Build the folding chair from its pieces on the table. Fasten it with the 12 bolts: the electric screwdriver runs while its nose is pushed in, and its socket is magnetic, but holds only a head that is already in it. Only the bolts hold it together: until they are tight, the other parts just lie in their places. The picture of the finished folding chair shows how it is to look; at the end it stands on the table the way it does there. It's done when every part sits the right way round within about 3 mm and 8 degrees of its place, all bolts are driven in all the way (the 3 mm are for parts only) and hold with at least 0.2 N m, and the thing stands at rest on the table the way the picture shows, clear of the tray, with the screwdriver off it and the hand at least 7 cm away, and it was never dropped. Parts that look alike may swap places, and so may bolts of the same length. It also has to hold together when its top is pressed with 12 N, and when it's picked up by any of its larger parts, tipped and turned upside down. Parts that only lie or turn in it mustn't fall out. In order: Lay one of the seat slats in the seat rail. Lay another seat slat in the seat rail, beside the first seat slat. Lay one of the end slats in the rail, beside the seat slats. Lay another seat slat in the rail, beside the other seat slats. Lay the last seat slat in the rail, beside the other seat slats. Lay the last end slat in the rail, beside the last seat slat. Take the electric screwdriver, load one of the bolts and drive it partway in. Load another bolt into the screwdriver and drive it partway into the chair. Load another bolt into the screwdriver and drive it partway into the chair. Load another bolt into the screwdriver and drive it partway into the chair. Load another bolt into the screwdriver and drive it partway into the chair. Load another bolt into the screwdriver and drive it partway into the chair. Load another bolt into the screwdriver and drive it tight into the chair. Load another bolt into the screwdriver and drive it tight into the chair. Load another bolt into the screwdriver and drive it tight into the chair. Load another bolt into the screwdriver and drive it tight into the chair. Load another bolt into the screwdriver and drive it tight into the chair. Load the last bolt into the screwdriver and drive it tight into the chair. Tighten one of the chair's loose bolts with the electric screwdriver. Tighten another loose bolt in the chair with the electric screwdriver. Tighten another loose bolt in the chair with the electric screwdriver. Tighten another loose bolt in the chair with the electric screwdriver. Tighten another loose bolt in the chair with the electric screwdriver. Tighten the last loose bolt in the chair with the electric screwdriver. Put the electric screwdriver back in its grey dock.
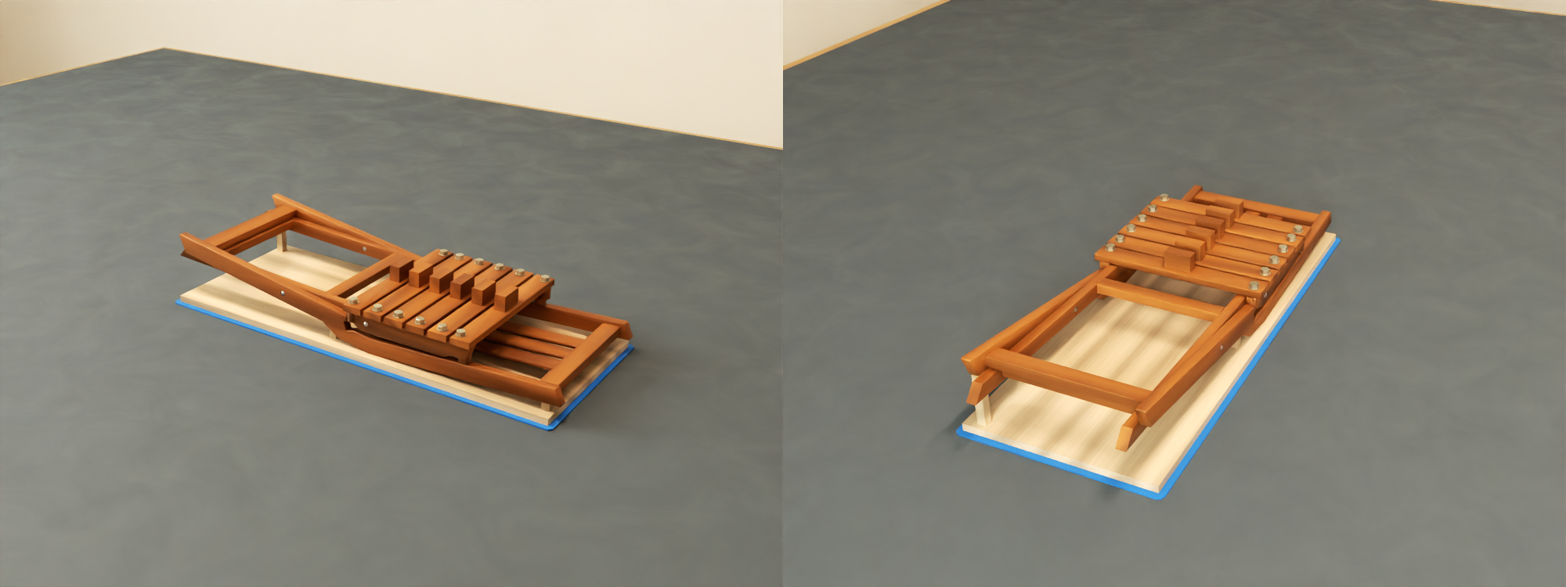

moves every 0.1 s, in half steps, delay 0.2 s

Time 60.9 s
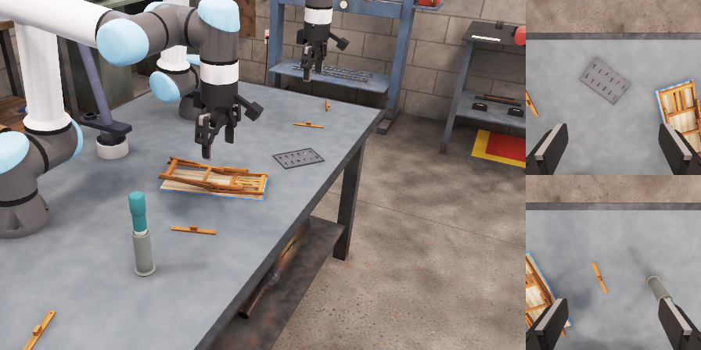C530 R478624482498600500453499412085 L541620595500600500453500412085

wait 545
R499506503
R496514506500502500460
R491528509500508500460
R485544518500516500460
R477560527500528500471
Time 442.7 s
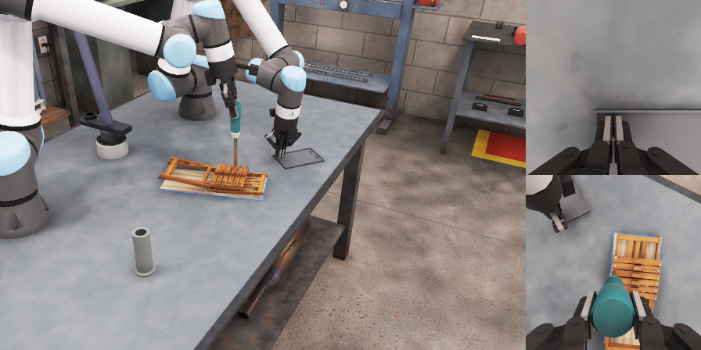C530 R484640573523597500496501400034 L521691607492598519592500540002

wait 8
R500500500
R500496500
R502492499
R502490499
hold
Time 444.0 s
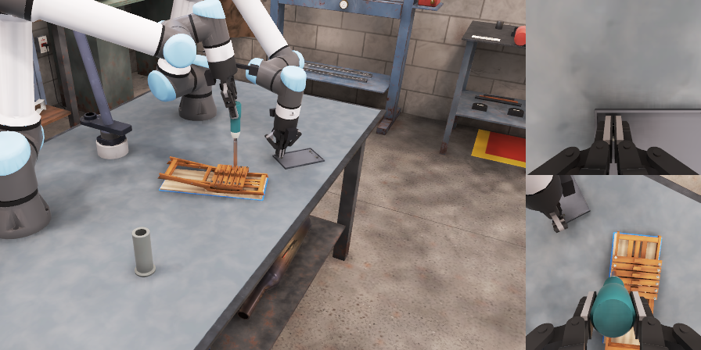C530 R484640573523597500496501400034 L521691607492598519592500540002

hold
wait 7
R500502500
R500508500
R500508500
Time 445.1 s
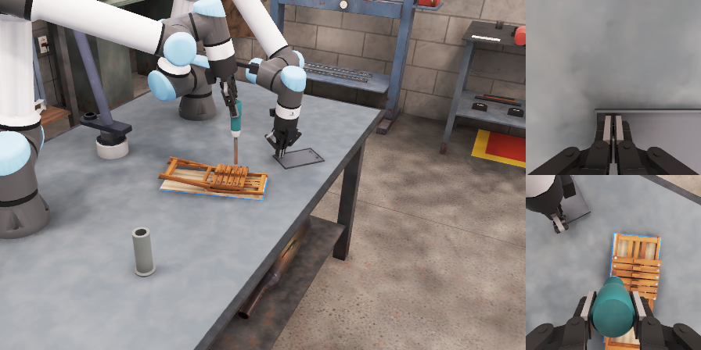C530 R484639573524597500496501400034 L521691607492598519592500540002

hold
hold
hold
hold
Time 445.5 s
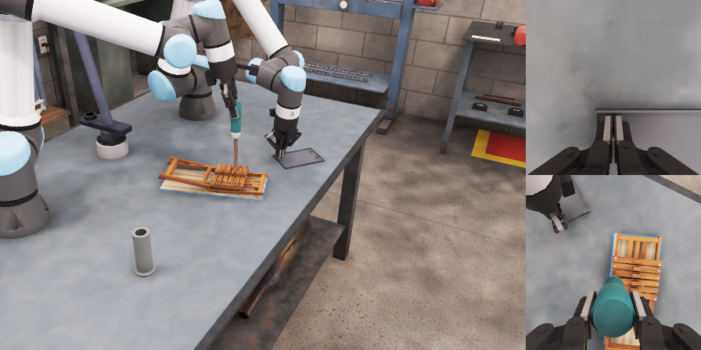C530 R484640573524597500496501400034 L521691607492598519592500540002

hold
hold
hold
hold
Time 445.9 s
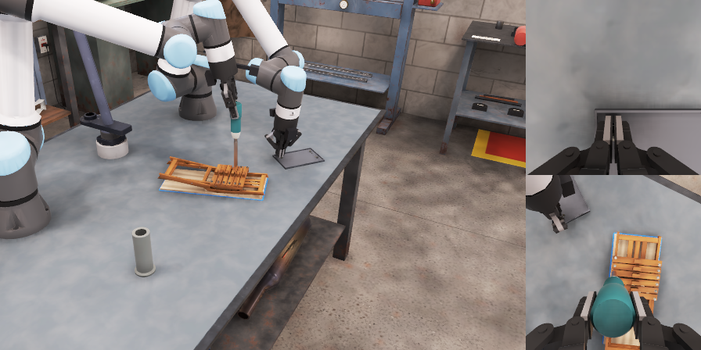C530 R484640573523597500496501400034 L521691607492598519592500540002

hold
L500502500
R500502500 L500498500
R500506500 L498490501
R498508501 L500476500
R498510501 L501464497498502501500
L504452492491508505500
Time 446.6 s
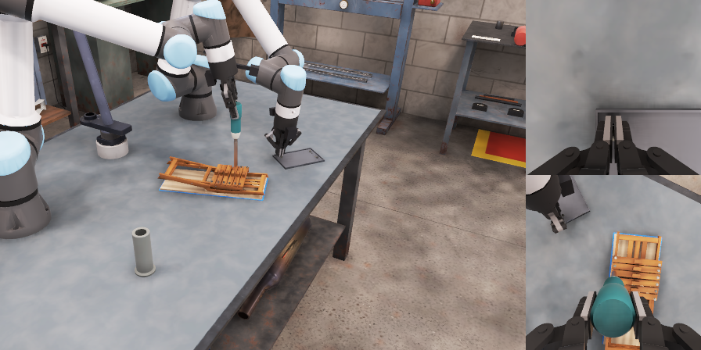C530 R484640573524597500496501400034 L521689607492598519592500540002

L506444485484516508500
L508442472472522511500
R500508500 L507446464465528514500
L509450457462532513500
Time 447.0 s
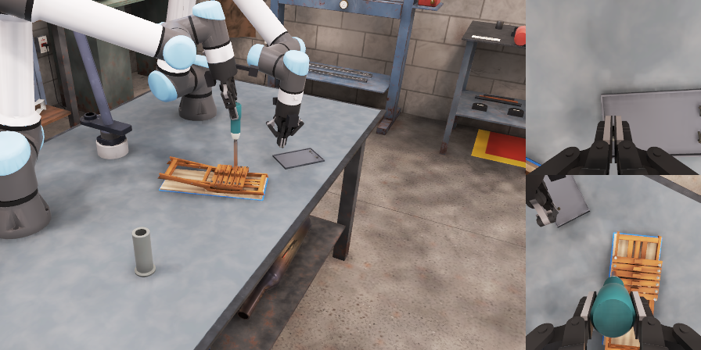C530 R484641573524597500496501400034 L521679605490599511595506532002

R500508500 L509456453459532510500
L509462451456532506500
R501508502 L509468446455532504500
L511476444454532503500
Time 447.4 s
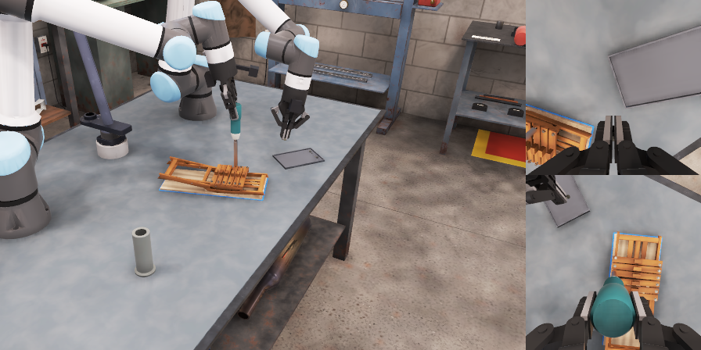C530 R484641573524597500496501400034 L523668595481597486598519505002

L510482442454530501500
R500508500 L509490446453528497500
L507500451454526494500
R502508499 L504514461458522495500
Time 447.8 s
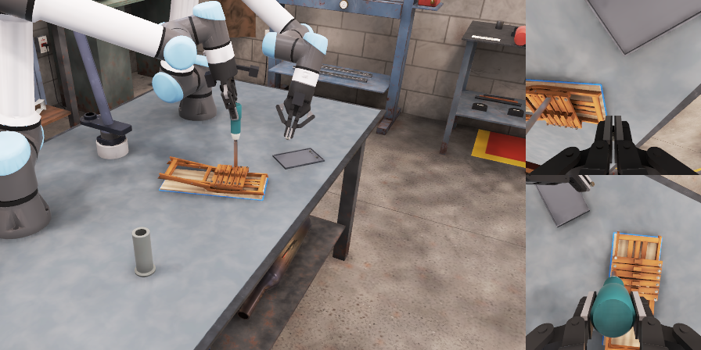C530 R484641574524597500496501400034 L525663583475588460596516475002

L503524472466516494500
R500508500 L503532482478510497500
L501532489489506497500
L501524496
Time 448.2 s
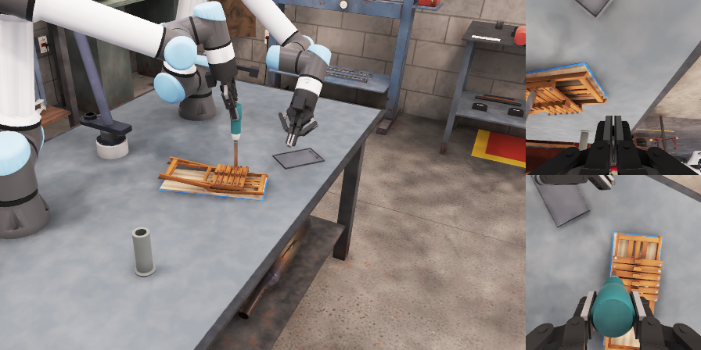C530 R484641573523597500496501400034 L526666575470576442591503458002

R500508500 L500514500
L500506500
hold
R500508500
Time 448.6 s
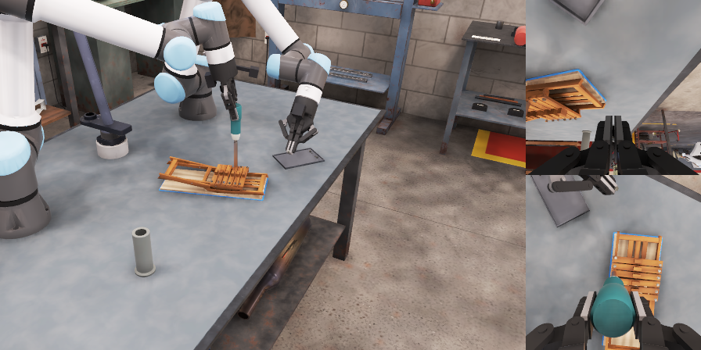C530 R484641573524597500496501400034 L526671574470574440590501456002

hold
hold
R501508502
hold
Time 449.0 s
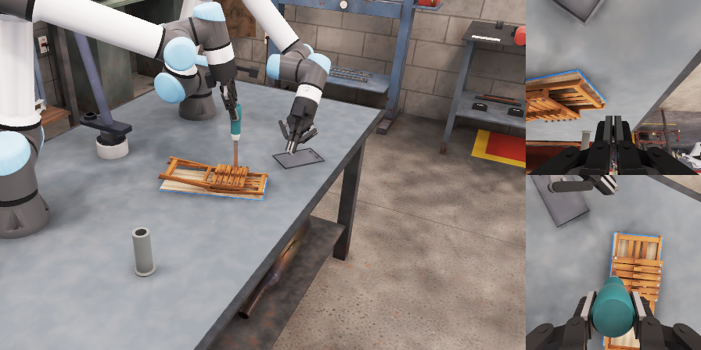C530 R484641573524597500496501400034 L526671574470574440590501456002

R500508500
hold
R500508500
hold
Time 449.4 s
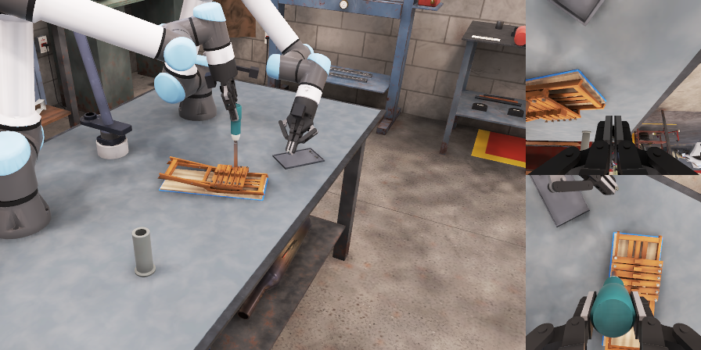C530 R484642573524597500496501400034 L526671574470574440590501457002

R500508500
hold
R500508500
hold
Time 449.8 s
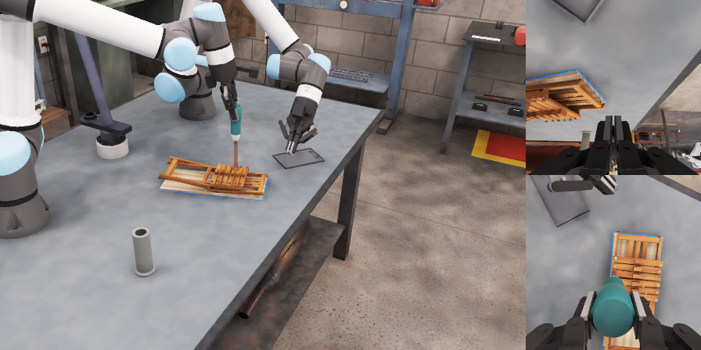C530 R484642573524597500496501400034 L526671574470574440590501457002

hold
R500508500
hold
hold
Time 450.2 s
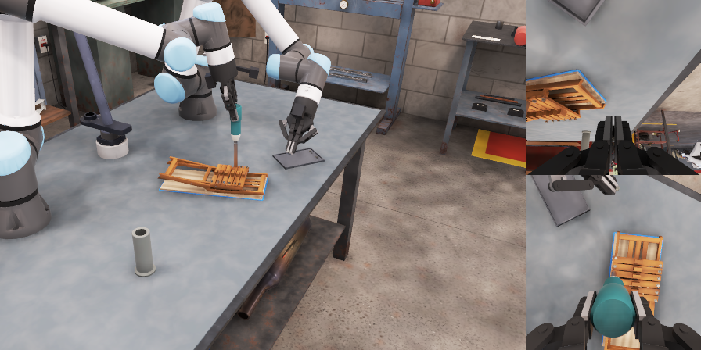C530 R484642573524597500496501400034 L526671574470574440590501457002

hold
R500502500
R499498498502500499500
R491498486509500495500
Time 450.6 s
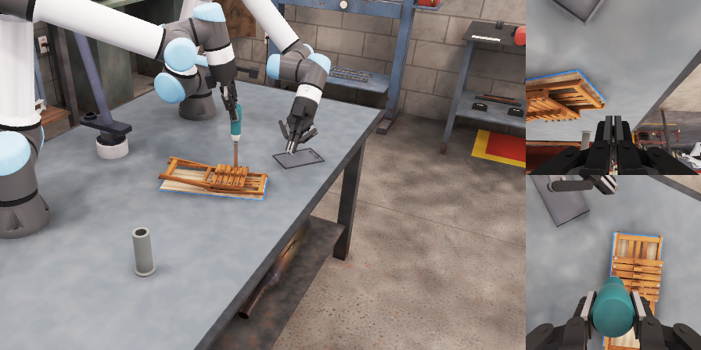C530 R484642573524597500496501400034 L526671574470574440590501457002

R485502473520500491500
R480506460527500487500
R477508457531500485500
R476514453533500485500
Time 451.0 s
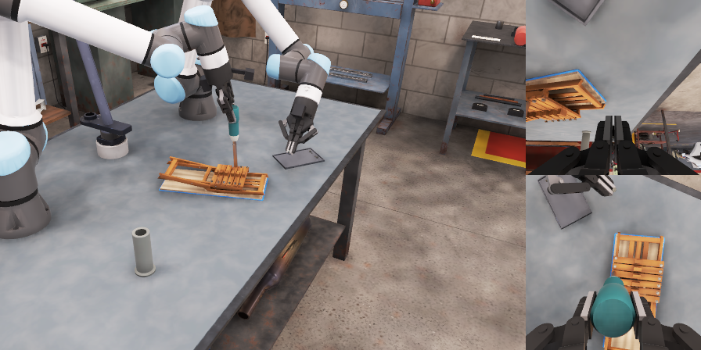C530 R482642569529595510496512401034 L526671574470574440590501457002

R477520455534500487500
R481522462530500488500
R485518469523500492500
R494504481514500497500
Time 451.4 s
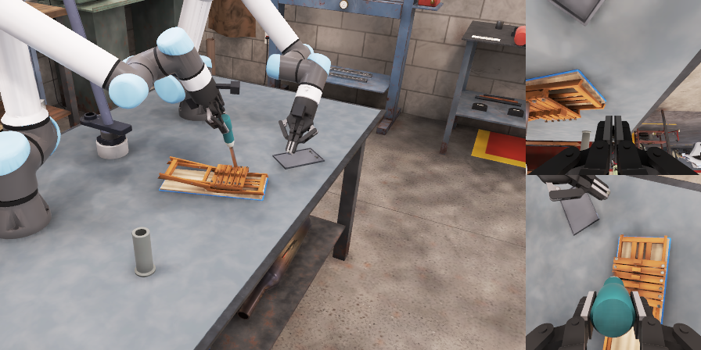C530 R476645559541586532499536407034 L526671574470574440590501457002

R501490491504500501500
R508478491
R511472488
R508480491
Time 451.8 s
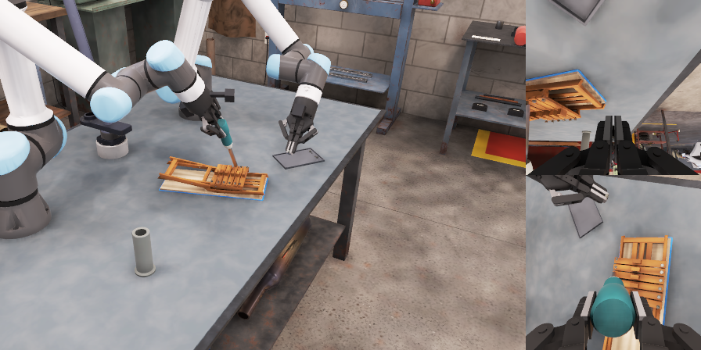C530 R475645555543582539500543410034 L526671574470574440590501457002

hold
hold
hold
hold
hold
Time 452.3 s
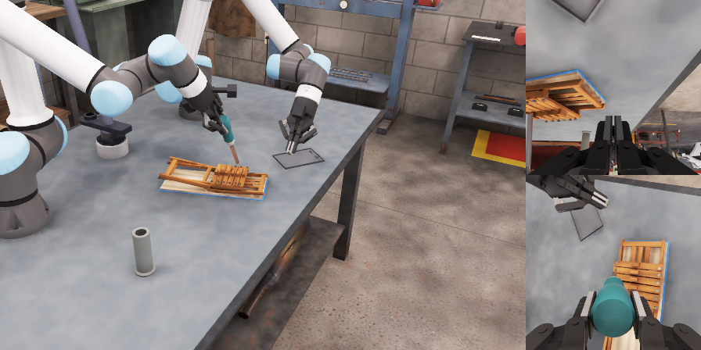C530 R477642553543582539499543410034 L526671574470574440590501457002

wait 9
R499496498
R499490496
R499480492500498500500
R506466485499494498500
R519454481499490496500
R540446480496484493500
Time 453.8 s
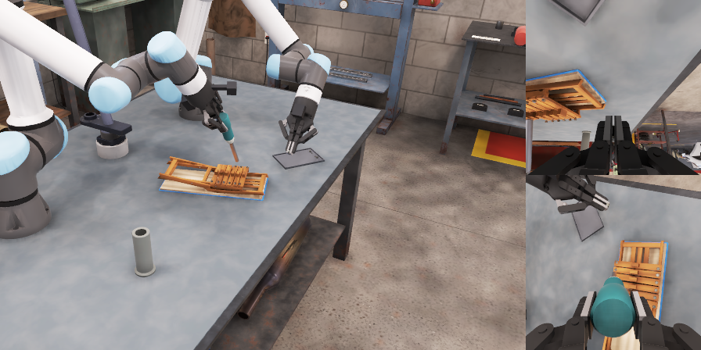C530 R477639552542582539501543410034 L526671574470574440590501457002

R559442480495478491500
R575446483497476491500
R586450486496474489500 L500500500498500501500
R589460489494474487500
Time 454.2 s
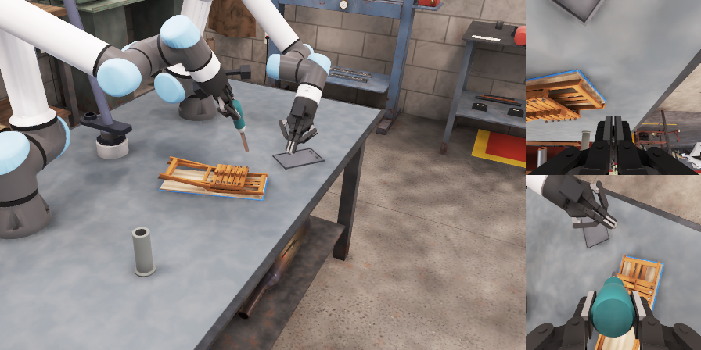C530 R487627548541581543515540410034 L526671574470574440590501457002

R587468494496474487500
R583482502496476487500
R570498508497480486500
R549516515499486490500
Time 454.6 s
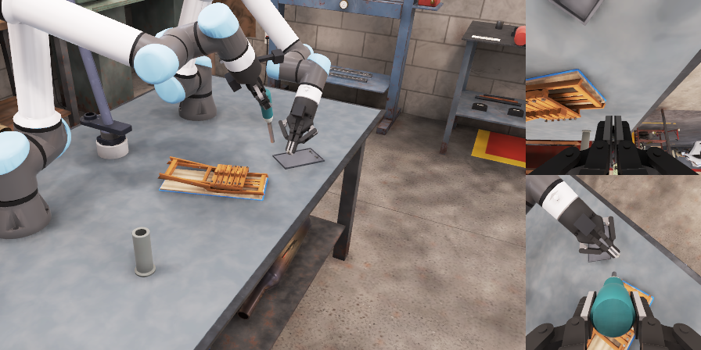C530 R506619546538579548536535413034 L526671574470574440590501457002

R528528516500492494500
R512524511
R504516505
R501506504
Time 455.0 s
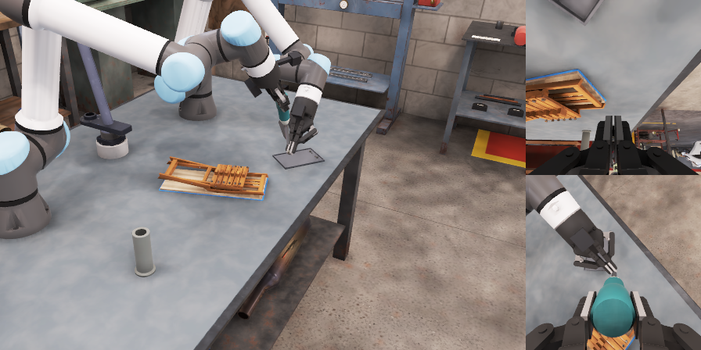C530 R515623549538578550546531417034 L526671574470574440590501457002

hold
hold
hold
hold
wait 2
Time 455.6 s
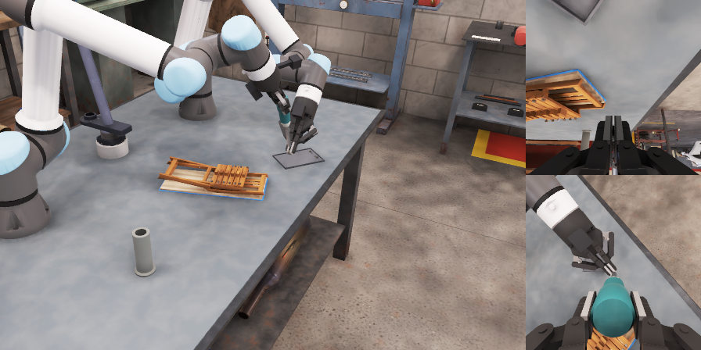C530 R516625550538578550546531417034 L526671574470574440590501457002

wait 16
L501486496
L503468489
L503464489
L500478494
hold
hold
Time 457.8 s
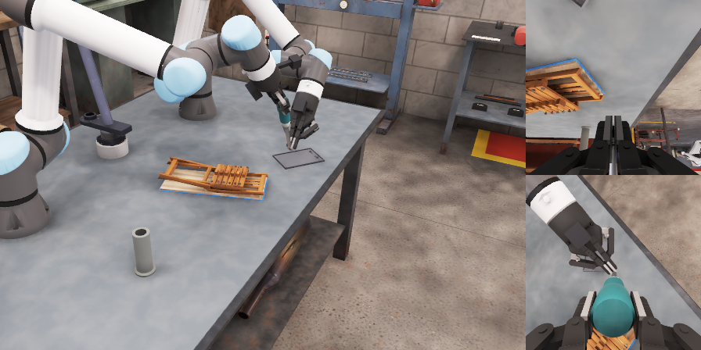C530 R516625550538578550546531417034 L526666573470574440590501457002

hold
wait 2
R500500500501504502500
R500500500502512506500
R501500502505518509500
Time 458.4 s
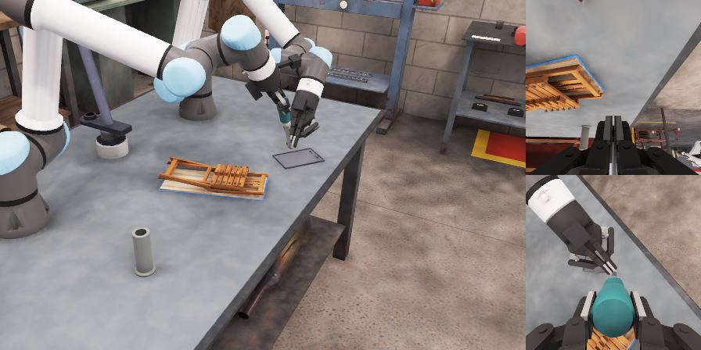C530 R516624549538578550546531417034 L526665572470574440590501457002

R501500502505520509500
R501498502502512506500
R501500502500500500500
R500502500501494496500
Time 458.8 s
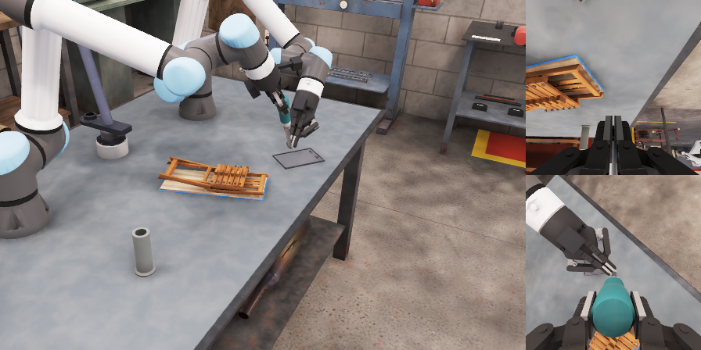C530 R516625550540579547533536413034 L526665572470574440590501456002

R500500500
R501498502499498498500
hold
R500500500
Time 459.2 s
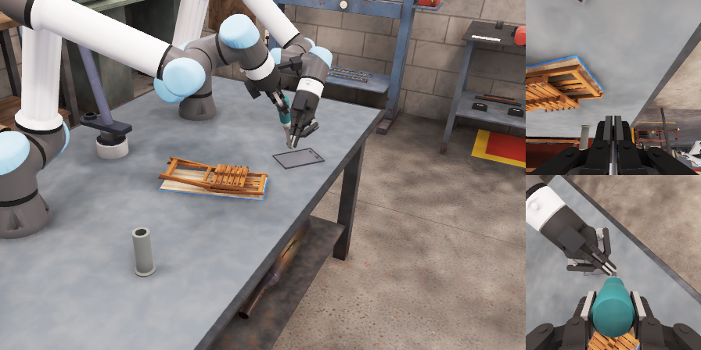C530 R516625550539578548536535413034 L526665572470574440590501457002

hold
hold
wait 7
L500500500500500500514
L500500500500500500503
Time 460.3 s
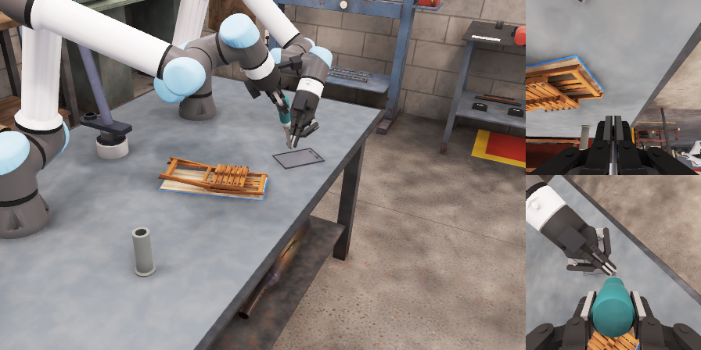C530 R516625550540578548536535413034 L526665572470574440590501457002

R500498500
R499492496 L502494506
R496482493 L504484513
R489466491499502503500 L511472528505496503500
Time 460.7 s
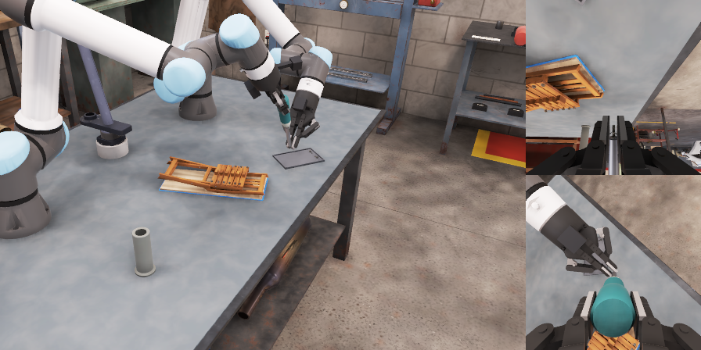C530 R516625550540578548536535413034 L526665572470574440590501456008

R478456492496504506500 L523466543514492504500
R460454507489510510500 L534474556532482508500
R444466527484516514500 L538490563548470511500
R430484544480518515500 L542508564556462511500
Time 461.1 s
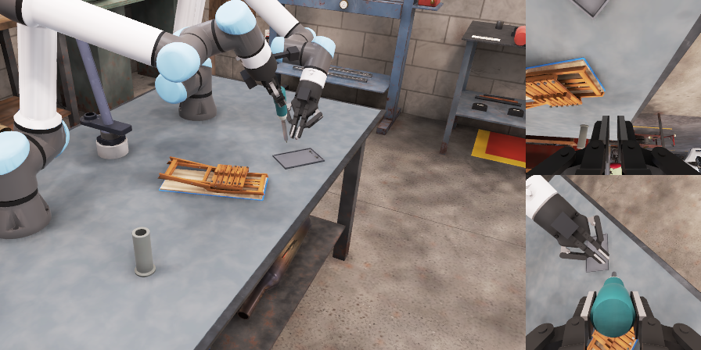C530 R512617548538581545533533412034 L530659580471578444592506461008

R423504553478520516500 L544522563559460508500
R421514560478520516500 L544532563560456503500
R424520561478520516500 L544538563559454499500
R430532561480520515500 L541550558557454494500
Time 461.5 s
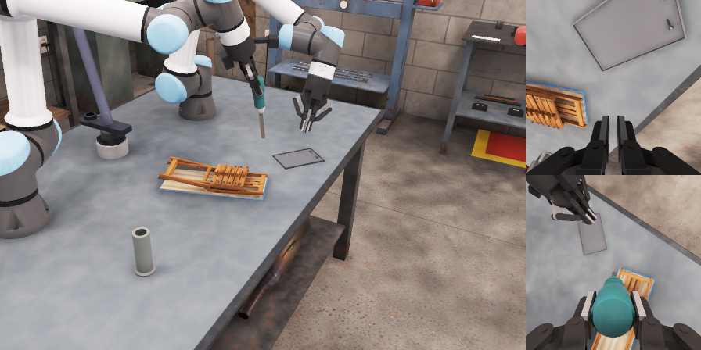C530 R497615558534590526517522404034 L539661594477593471597523495008

R439544558479520513500 L536558551554456490500
R455554547482516510500 L530564539546460487500
R468558536488512508500 L522570528540466487500
R483554518494508506500 L514564516526478489500
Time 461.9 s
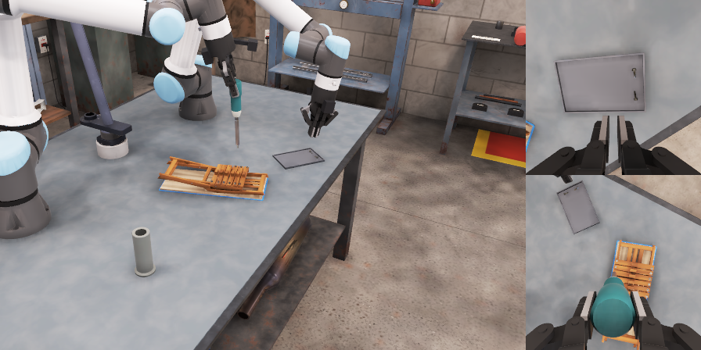C530 R482623571527596506501506400034 L548672606485599504593513536008

R494546506 L506556506515490493500
R499530503 L503538501
R500518500 L500524500
R500506500 L500510500
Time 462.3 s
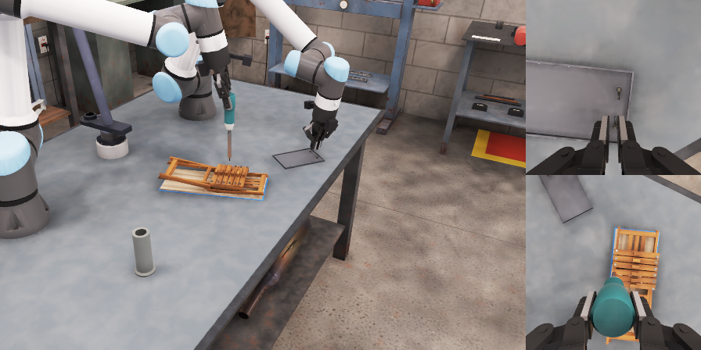C530 R479635574524597500496501400034 L550685609489598518587501549008

hold
hold
R500498500
hold
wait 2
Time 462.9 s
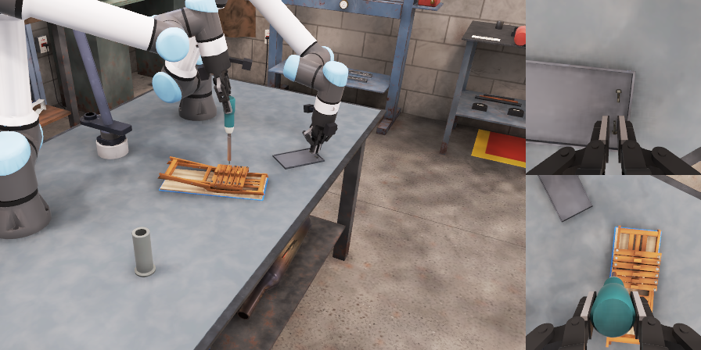C530 R479636574524597501496502400034 L550687609489598518587500549008

hold
hold
hold
hold
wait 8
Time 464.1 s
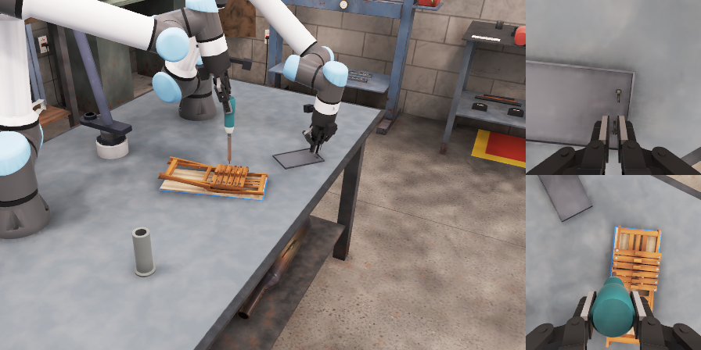C530 R479636574524597501496502400034 L550687609489598518587500549008

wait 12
L500504500
L502508499
L500512500
L501512502
L500510500
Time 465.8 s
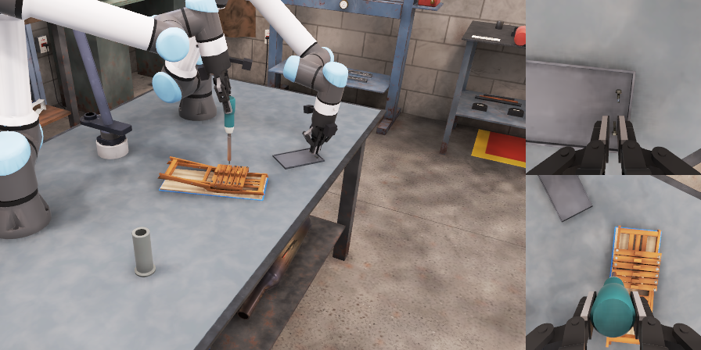C530 R479636574524597501496502400034 L550688609489598518587500549008

L500506500
L500504500
L498504501
L497506499
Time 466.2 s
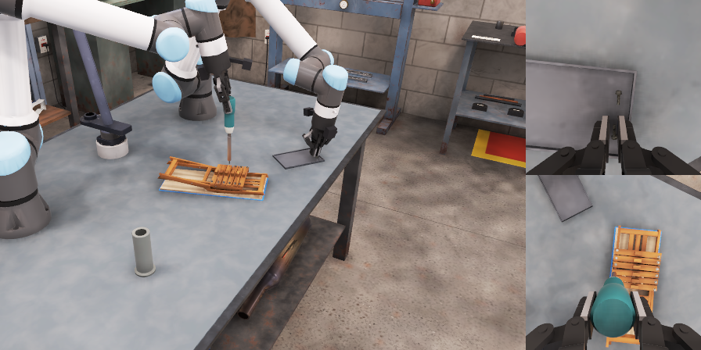C530 R479636574524597501496502400034 L550690609489598518587500549008

L497506499
hold
L500502500500500500492
hold
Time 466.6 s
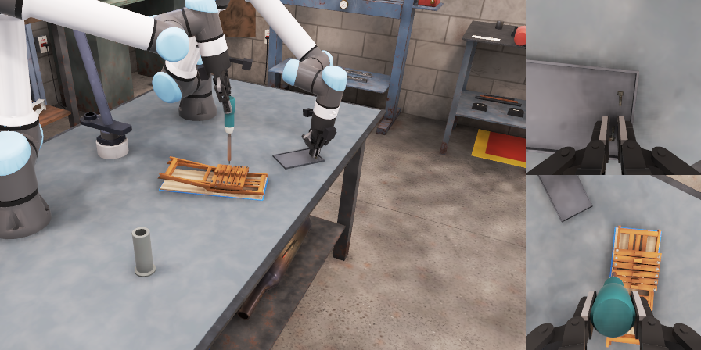C530 R479636574524597501496502400034 L550691609489598518587500549008

hold
hold
hold
hold
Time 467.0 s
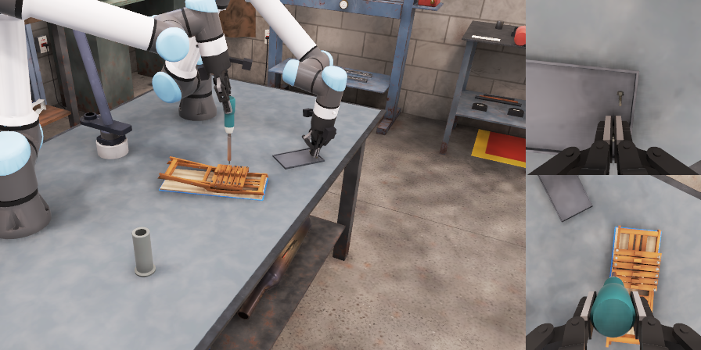C530 R479636574524597501496502400034 L550691609490598518587500549002

hold
hold
hold
hold
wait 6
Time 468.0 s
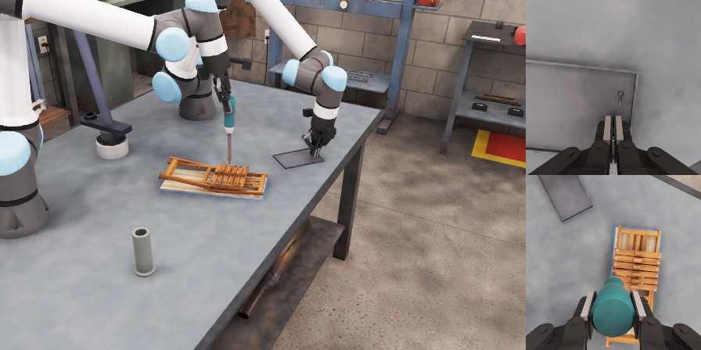C530 R479636574524597501496502400034 L550691609490598518587500549002

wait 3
R501506497
R501514497
R501512497
R500504500
hold
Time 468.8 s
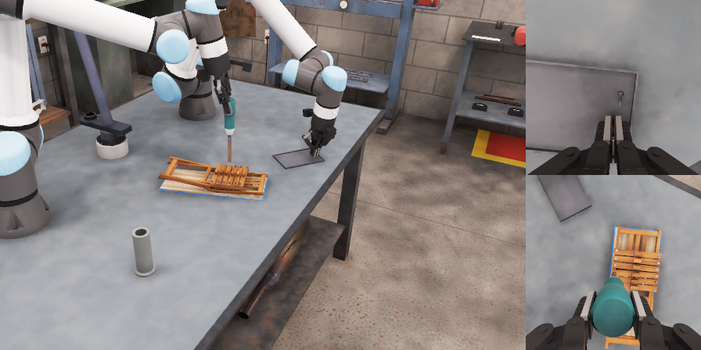C530 R479638574524597501496502400034 L550691609490598518587500549002

hold
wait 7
R502498499
R504498501
hold
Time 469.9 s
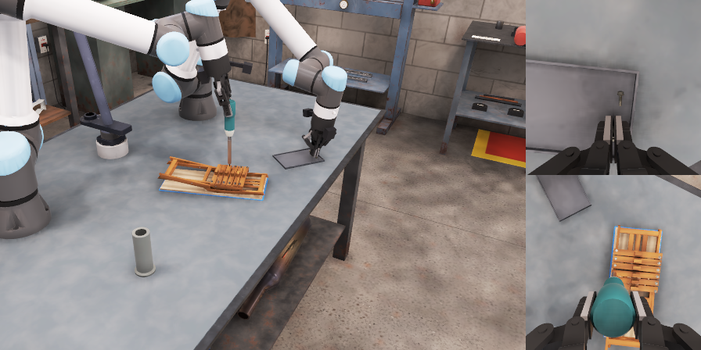C530 R479639574524597501496502400034 L550691609489598518587500549002

hold
hold
hold
hold
